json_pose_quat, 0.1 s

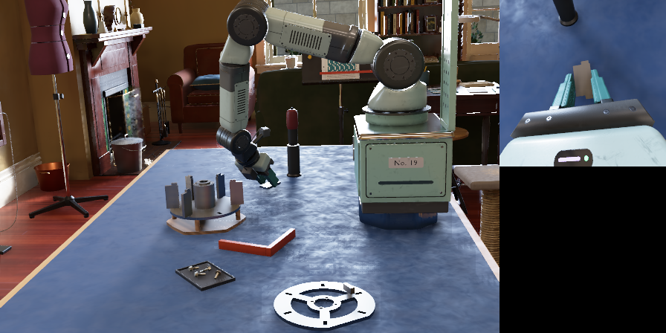R 346 -258 29, -33 -62 -71, -88 48 0, 32. Camera 162 1527 528, 13 -96 -25, -99 -12 -5
{"arm": {"position": [0.346, -0.258, 0.029], "rotation": [0.325, 0.473, -0.796, 0.194], "gripper": 0.032}}

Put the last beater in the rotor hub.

{"arm": {"position": [0.349, -0.249, 0.063], "rotation": [0.314, 0.414, -0.841, 0.153], "gripper": 0.000}}
